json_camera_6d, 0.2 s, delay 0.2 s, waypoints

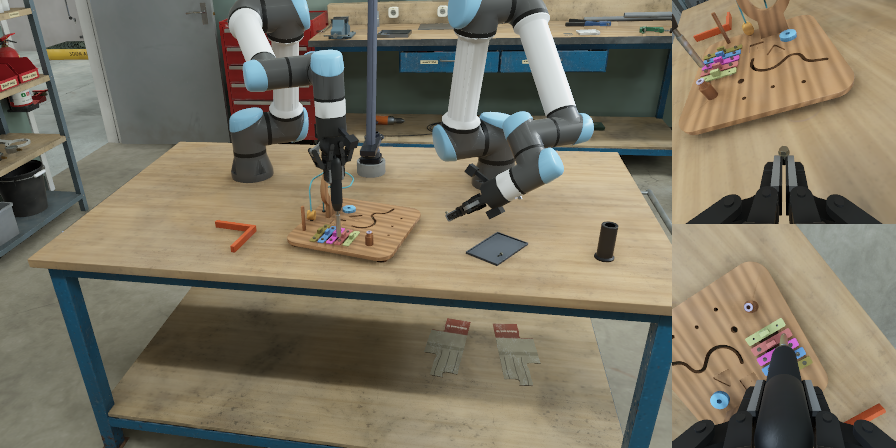R -5 -133 1508, 6 90 44, -82 30 -49, 30. L 319 -26 1580, -71 42 56, 54 -19 82, 2. Camera 796, -5 -89 -46
{"right": {"position": [-0.005, -0.133, 1.508], "rotation": [0.572, 0.329, -0.751, -0.818, 0.295, -0.494], "gripper": 0.030}, "left": {"position": [0.319, -0.026, 1.580], "rotation": [-0.453, -0.886, 0.094, 0.540, -0.190, 0.820], "gripper": 0.002}}

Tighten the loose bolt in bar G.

{"right": {"position": [-0.004, -0.132, 1.507], "rotation": [0.580, 0.333, -0.744, -0.813, 0.295, -0.502], "gripper": 0.021}, "left": {"position": [0.274, -0.050, 1.605], "rotation": [-0.262, -0.897, -0.355, 0.383, -0.434, 0.815], "gripper": 0.000}}
